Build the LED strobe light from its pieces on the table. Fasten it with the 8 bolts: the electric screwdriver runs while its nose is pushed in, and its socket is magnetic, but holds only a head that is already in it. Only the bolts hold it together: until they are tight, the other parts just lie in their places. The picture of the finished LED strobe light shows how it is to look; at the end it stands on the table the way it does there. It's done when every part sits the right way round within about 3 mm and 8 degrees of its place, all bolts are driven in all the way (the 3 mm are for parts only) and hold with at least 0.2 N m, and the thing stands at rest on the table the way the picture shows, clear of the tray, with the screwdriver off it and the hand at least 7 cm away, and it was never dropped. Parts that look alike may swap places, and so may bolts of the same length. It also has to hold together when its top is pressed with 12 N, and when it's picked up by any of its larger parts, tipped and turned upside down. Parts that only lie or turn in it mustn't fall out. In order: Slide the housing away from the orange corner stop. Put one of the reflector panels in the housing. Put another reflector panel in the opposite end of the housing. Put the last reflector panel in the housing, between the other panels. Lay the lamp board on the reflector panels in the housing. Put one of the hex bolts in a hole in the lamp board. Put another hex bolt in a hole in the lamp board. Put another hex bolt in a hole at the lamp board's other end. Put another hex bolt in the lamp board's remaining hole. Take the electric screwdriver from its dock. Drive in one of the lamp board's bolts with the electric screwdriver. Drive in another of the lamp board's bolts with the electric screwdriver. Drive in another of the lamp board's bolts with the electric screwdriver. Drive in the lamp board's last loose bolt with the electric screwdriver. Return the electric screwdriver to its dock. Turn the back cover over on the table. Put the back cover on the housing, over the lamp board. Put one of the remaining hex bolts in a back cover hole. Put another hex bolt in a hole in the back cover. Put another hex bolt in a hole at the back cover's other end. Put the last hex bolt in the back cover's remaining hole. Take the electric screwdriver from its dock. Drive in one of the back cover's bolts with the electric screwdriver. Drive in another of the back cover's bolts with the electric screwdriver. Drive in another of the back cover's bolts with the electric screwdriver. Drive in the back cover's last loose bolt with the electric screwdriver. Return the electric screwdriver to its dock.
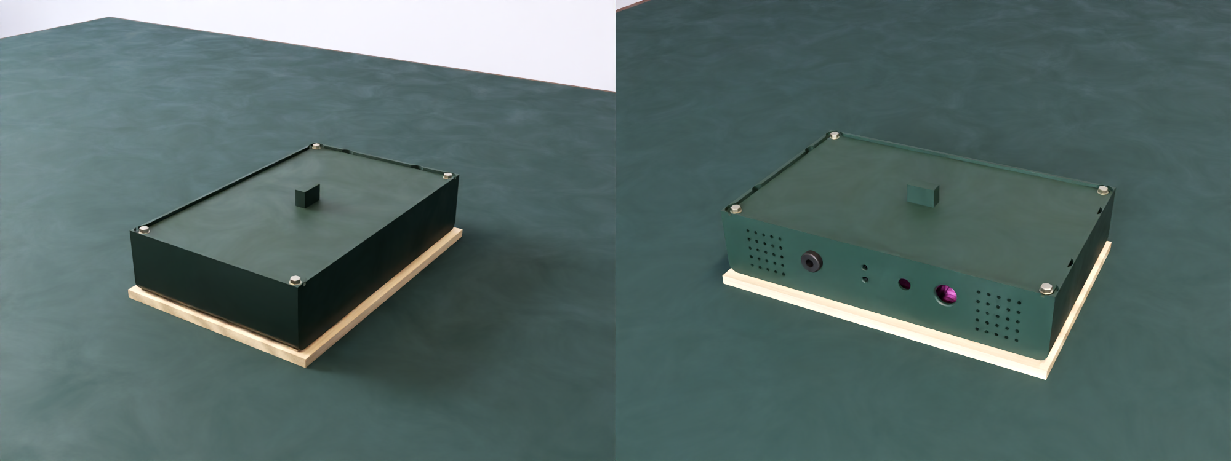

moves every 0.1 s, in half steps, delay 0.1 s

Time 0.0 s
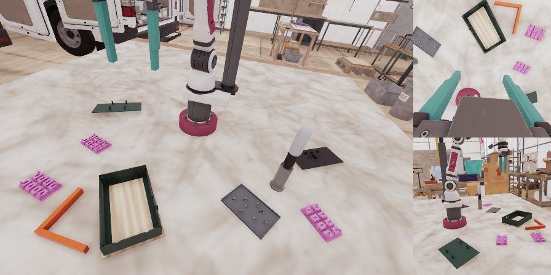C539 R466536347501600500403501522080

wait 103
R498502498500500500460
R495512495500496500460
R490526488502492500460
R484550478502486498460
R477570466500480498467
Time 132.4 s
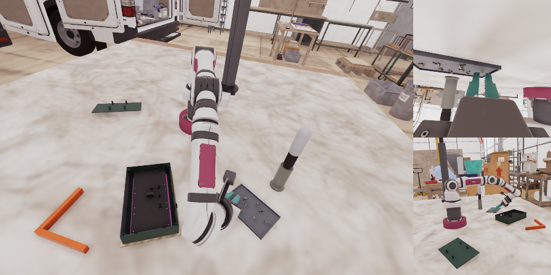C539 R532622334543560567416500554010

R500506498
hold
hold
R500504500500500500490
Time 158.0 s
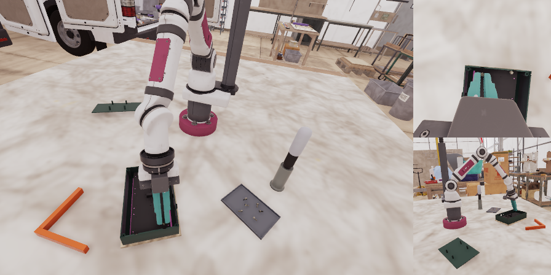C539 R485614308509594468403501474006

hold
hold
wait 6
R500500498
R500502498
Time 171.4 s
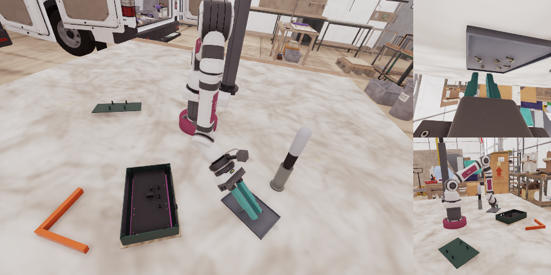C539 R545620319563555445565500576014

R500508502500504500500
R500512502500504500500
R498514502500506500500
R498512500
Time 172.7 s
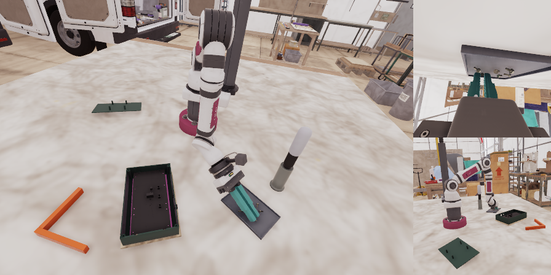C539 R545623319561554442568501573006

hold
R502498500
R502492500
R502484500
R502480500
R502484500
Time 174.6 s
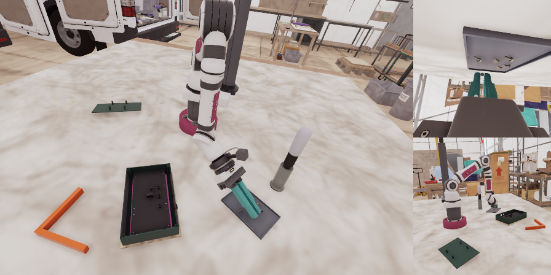C539 R544619319561554443568500573006

R468480497507494487500
R461476502510490484500
R457474507514488483500
R457472511516488483500
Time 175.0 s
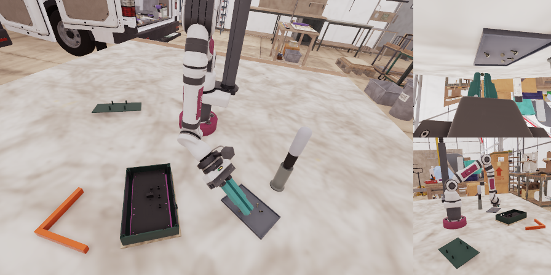C539 R537615319569551449564489576006

R454470512518486485500
R454472514520486486500
R452474514521484488500
R450480514524484493500
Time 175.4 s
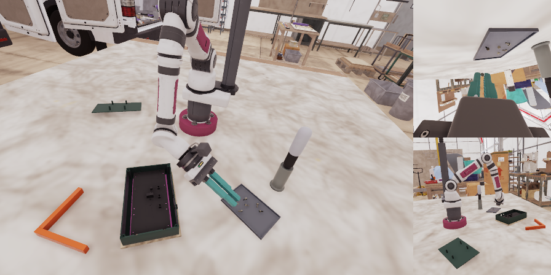C539 R528609322579549462555472579006

R446486513526484495500
R442492512529484498500
R440496513532484503500
R437496517535484510500
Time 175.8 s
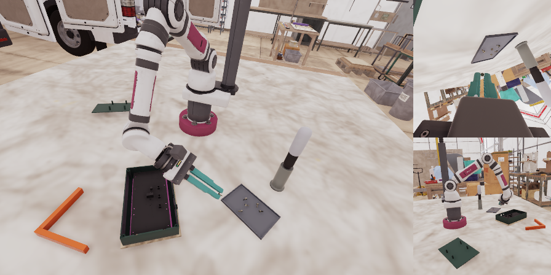C539 R514606325583553484544454577006

R432494520538484514500
R427496523540486523500
R427500525542490532500
R424500528540496540500
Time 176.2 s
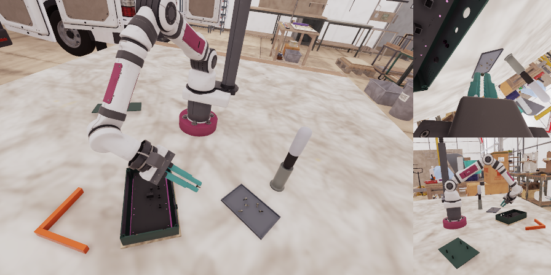C539 R501605329576564505544442568006

R420498529541498548500
R420498529537502553500
R420500527532508558500
R423502526525512561500
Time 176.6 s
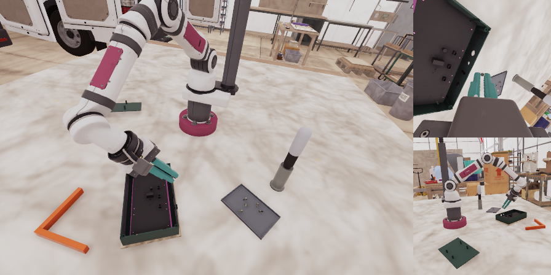C539 R485605335552582525565444551006

R427504525521514562500
R431508524515516561500
R434512522509518561500
R442516520504516556500
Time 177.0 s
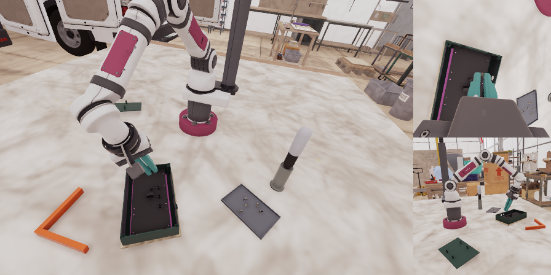C539 R469606340517593532589471536006

R451520518502514548500
R464522515498512536500
R477526511497508524500
R488526508497504514500
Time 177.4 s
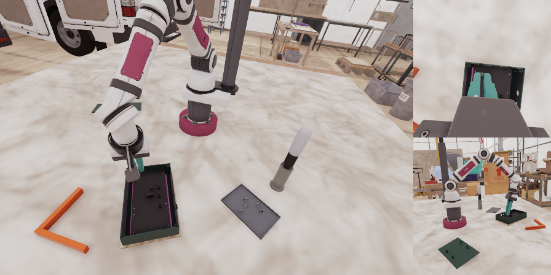C539 R460610343492594532596500526006

R495526505
R499520504
R500514502
hold
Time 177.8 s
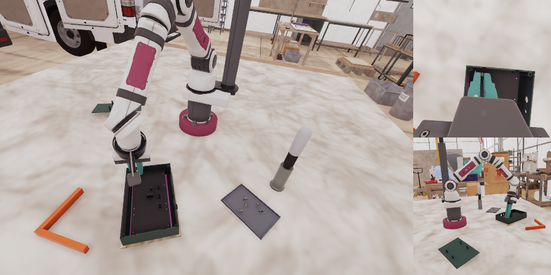C539 R458615345488594532597504525006

R500502500
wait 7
R500500502
R501502504
R501504506
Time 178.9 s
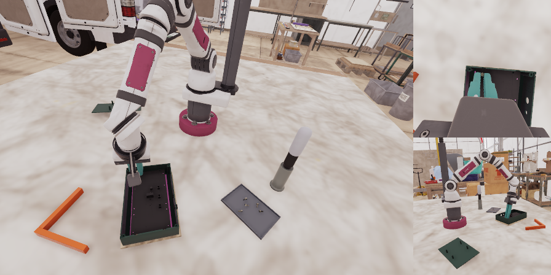C539 R458615345488594532597504526006

R500506508
R498508510
R498508508
R499508504
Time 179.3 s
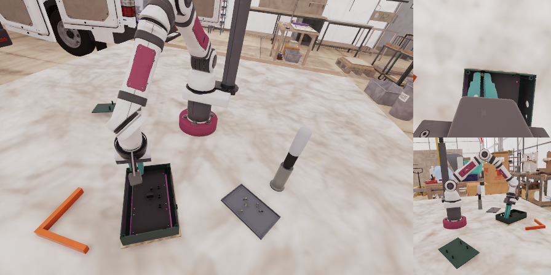C539 R458617347488594532597503526006

R500506502
R500506502
R500504500
R500504500
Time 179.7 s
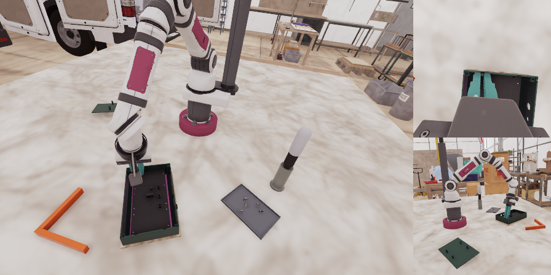C539 R458618347488594531597503525006

hold
hold
hold
hold
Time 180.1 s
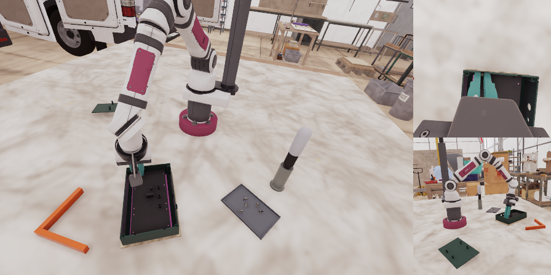C539 R458618347488594532597503525006

R500500500500500500514
R500500500500500500506
hold
hold
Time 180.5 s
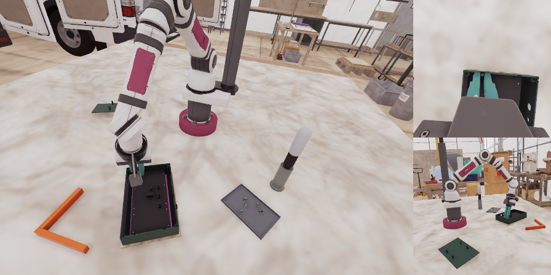C539 R458618347488594532597503526014

hold
hold
hold
R498498498
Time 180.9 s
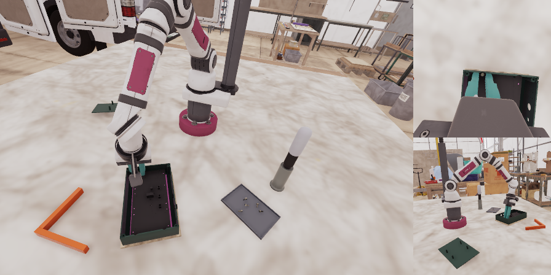C539 R458618347488594532597503525012

R499492496
R501484494
R502476492
R505468489
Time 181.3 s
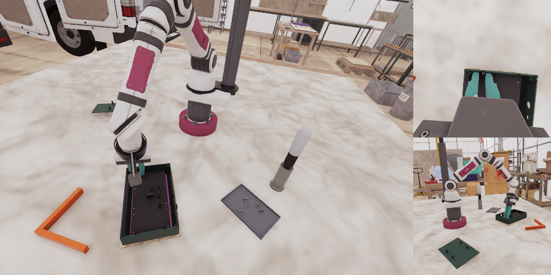C539 R458616346488594531597504526012

R505462487
R504466491
R503478497
R500488500
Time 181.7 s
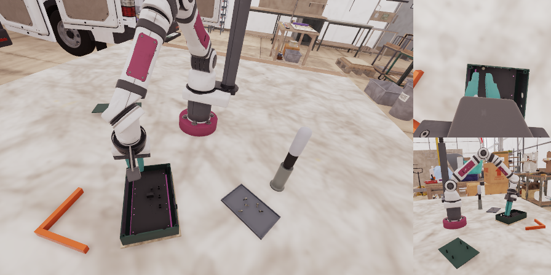C539 R459609344488594531597504526012

hold
hold
hold
hold
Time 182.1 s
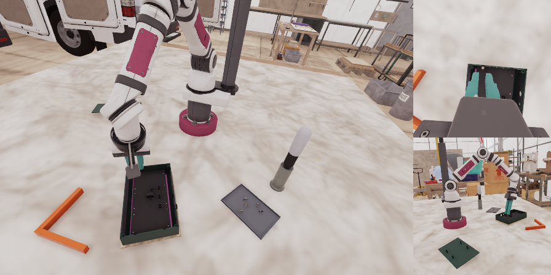C539 R459608344488594531597503525012

hold
hold
hold
hold
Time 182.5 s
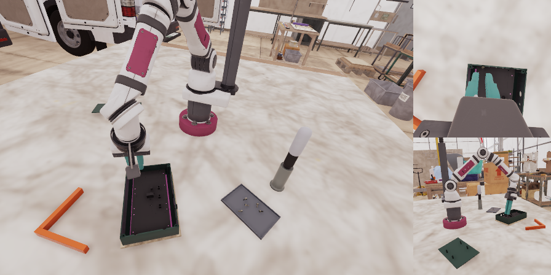C539 R459608344488594532597503525012

hold
hold
hold
hold
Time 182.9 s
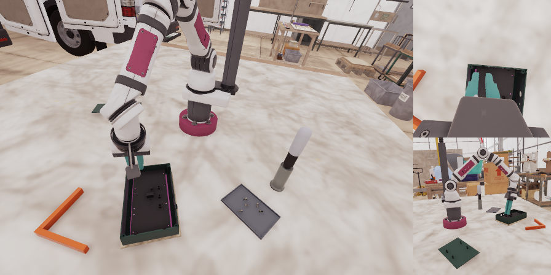C539 R459608344488594532597503525012

hold
hold
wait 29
R502500498500500500505
R509498498501496496500
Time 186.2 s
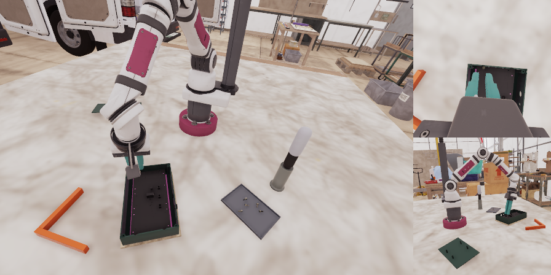C539 R459608344488594532597503525012

R519496496501492488500
R534494493503484476497
R551492493503476466500
R568492490501470457500
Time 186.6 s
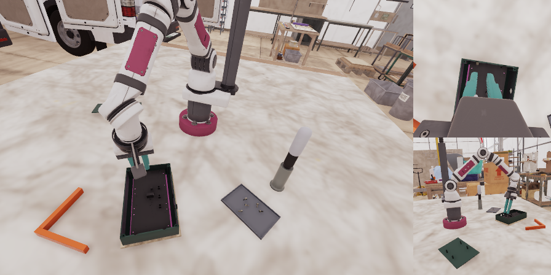C539 R464607343496595532594492533017

R579492487499466451500
R583496484496464446500
R585500484492466445500
R589502485486466444500
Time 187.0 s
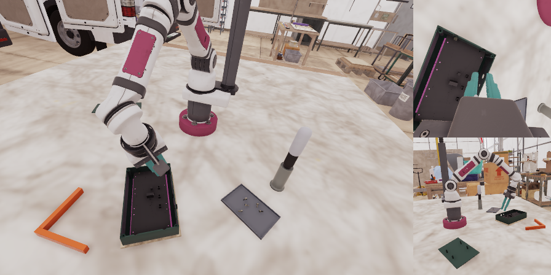C539 R480606340521592533575463555014

R594502484481466445500
R595504486475468445500
R597506487471472446500
R599510487467474446500
